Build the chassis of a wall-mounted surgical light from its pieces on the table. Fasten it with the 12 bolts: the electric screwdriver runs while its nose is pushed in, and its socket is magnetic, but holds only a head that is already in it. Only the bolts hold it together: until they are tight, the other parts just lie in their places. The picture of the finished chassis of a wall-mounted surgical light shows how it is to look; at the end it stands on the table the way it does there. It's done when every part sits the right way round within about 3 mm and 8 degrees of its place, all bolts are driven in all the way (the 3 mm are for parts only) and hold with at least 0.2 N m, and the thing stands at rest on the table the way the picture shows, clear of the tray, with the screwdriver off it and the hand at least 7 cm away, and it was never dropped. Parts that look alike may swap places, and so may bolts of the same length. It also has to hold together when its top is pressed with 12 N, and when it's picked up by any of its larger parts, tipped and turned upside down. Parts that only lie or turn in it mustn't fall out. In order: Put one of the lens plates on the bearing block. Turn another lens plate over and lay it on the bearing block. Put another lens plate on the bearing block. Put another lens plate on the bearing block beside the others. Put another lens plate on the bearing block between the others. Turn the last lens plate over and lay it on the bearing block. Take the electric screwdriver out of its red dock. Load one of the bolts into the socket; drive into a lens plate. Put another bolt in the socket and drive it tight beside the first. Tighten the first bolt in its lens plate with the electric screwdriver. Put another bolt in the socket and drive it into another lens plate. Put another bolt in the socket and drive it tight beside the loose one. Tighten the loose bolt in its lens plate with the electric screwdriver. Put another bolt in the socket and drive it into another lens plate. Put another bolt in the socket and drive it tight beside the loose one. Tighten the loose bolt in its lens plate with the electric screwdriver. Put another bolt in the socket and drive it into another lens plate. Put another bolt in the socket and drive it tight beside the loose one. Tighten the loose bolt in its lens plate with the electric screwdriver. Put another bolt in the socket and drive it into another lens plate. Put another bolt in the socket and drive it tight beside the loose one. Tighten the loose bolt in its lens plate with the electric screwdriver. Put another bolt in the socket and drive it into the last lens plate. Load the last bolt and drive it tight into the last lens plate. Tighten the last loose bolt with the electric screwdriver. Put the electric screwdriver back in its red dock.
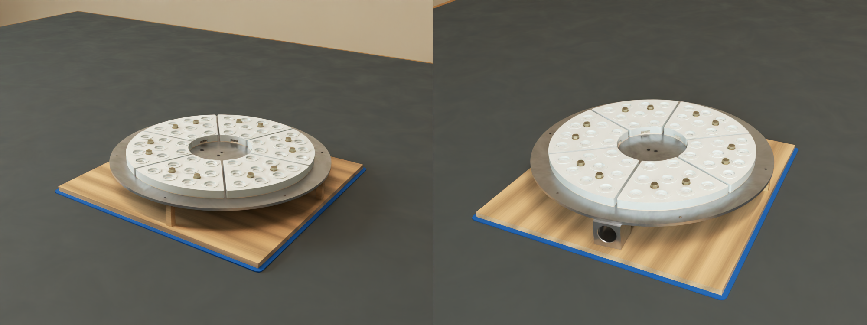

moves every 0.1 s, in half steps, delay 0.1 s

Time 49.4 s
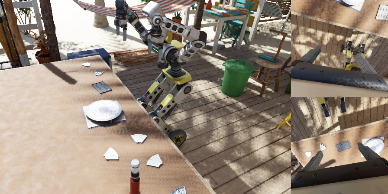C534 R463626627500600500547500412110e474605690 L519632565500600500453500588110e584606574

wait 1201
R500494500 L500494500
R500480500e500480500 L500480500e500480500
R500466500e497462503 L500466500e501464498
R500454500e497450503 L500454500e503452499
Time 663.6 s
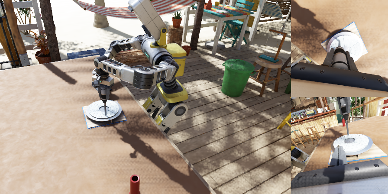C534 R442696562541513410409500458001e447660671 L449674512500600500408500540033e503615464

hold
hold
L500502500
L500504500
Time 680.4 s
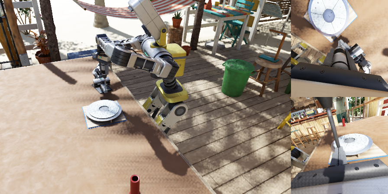C534 R442696562541512410409500458009e448660671 L442663563501600500418500558033e475605499

hold
L500500500
hold
R499502502
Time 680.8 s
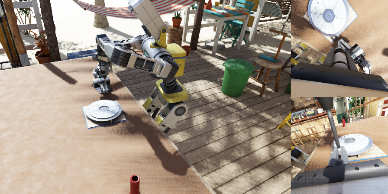C534 R442696562541512410409500458009e448660671 L442663563501600500418500558033e475605499

R498502506
R496502511503500499500
R492504521508502497500 L502496494
R488506532517504496500 L507496488e508490495
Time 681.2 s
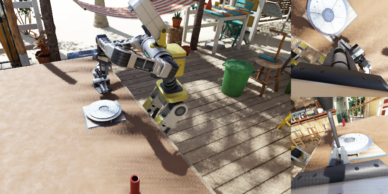C534 R441696564541514410409502459009e448659673 L442663563500600502418499558033e476605498

R485510544527506491500 L511496476
R484510552537510487500e503442531 L515496472
R483514562551514483500 L520500459
R480516569560520483500 L525502445
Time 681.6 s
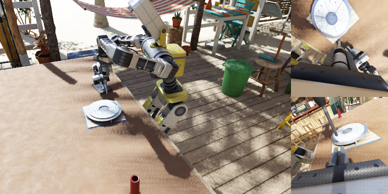C534 R438699576537536414407521469007e449647679 L445663556500600500418500558033e479604493

R482516575568526479500 L530504434
R482516579573532479500 L534508428
R479516582573538483500 L538510423
R479516582572544487500 L538510425e556510438
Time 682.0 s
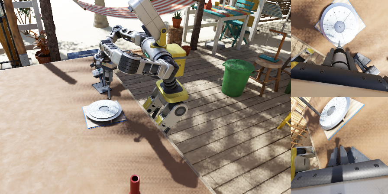C534 R433702593526572435409541509007e451629684 L453665541500600500418500558033e489607478

R479514582569548492500e511454504 L532510433
R480514580565548497500e511488511 L526512444
R478514579562550500500e507506509 L520514454
R478514573556548505500e499512502 L515512467
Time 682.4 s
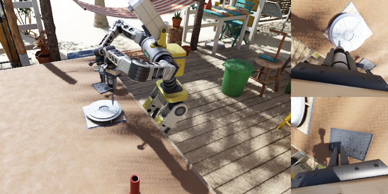C534 R429705611511595470424527558007e454624686 L459668528500600500418500558033e500609468

R483516562547542505500e496518499 L509512478
R487514551536534507500 L504508491
R490514537526524506500e494508493 L503506497
R493510523518516505500 L500502500
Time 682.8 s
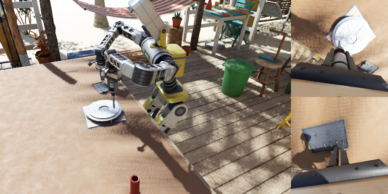C534 R425708622501600495441504581007e453626685 L460670525500600500418500558033e502612466

R497510514510510502500 L500500500
R499508504
R499506502502500501500
hold
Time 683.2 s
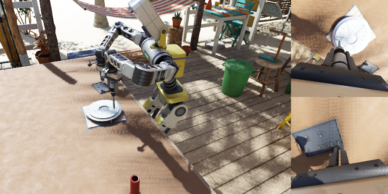C534 R425710624500600500445500584007e452627684 L460670525500600500418500558033e502612466

hold
hold
hold
hold
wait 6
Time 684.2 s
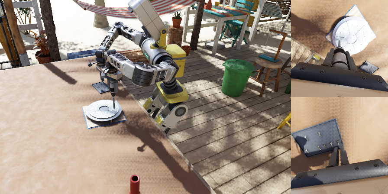C534 R425710624500600500445500583007e452627684 L460670525500600500418500558033e502612466

hold
hold
hold
hold
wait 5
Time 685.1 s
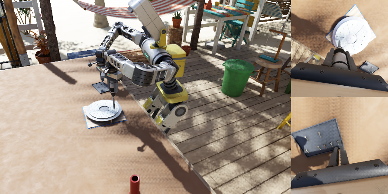C534 R425710624500600500445500583007e452627684 L460670525500600500418500558033e502612466

hold
hold
hold
hold
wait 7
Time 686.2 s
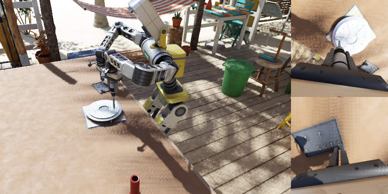C534 R425710624500600500445500583007e452627684 L460670525500600500418500558033e502612466

hold
hold
hold
hold
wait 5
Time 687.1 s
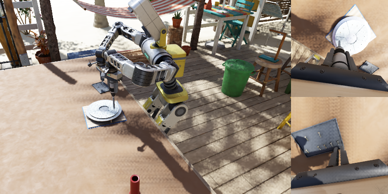C534 R425710624500600500445500583007e452627684 L460670525500600500418500558033e502612466

hold
hold
hold
hold
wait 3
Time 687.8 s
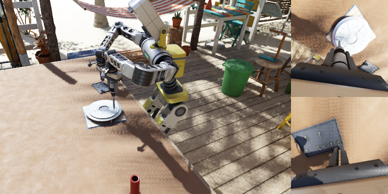C534 R425710624500600500445500583007e452627684 L460670525500600500418500558033e502612466

hold
hold
hold
hold
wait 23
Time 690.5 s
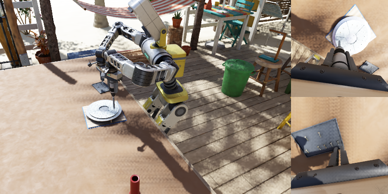C534 R425710624500600500445500583007e452627684 L460670525500600500418500558033e502612466

hold
hold
hold
hold
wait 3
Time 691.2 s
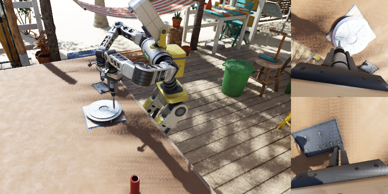C534 R425710624500600500445500583007e452627684 L460670525500600500418500558033e502612466

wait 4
R499502497 L501500503
R497504497e498510499 L502500505
R498508495 L504502506
R498510495 L503502503
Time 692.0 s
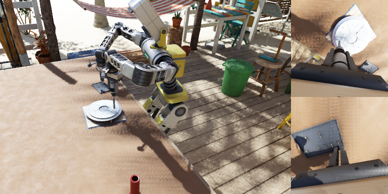C534 R424711623500600500445500583007e452628684 L461671525501600500418500558033e502612466

R496510494 L502502501
R496512494 L500504500
R497512497 L500504500
R500510500 L500504500
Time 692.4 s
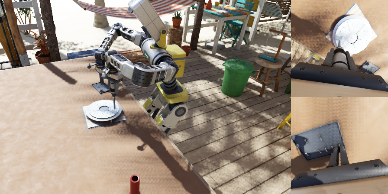C534 R424714622500600500445500583007e450629682 L461672525501600500418500558033e502613466

R500508500
R500508500 L500502500
R500506500 L500502500
L500502500
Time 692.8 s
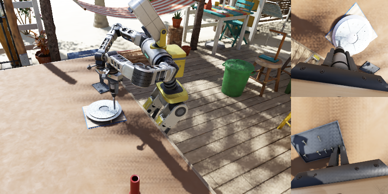C534 R424715622500600500445500583007e450630682 L461673526500600500418500558033e501613466

R500502500 L500502500
R500502500500500500493 L500504500
hold
L500502500
